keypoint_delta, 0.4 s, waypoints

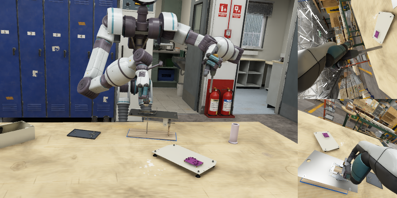R 5 348 1345, 13 99 -2, -17 0 -99, 3, tips 24 41 132, 27 73 135, 9 56 79. L 380 140 1284, 63 41 -66, 70 6 71, 0, tips 85 -118 98, 31 -40 86, 8 -44 69. Base. Camera 532, 2 24 97, 100 -6 0

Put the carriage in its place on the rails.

R506525508499499496501500505t501508498i502490495 L499499500500501500500501500t498500501i500499494m500495499
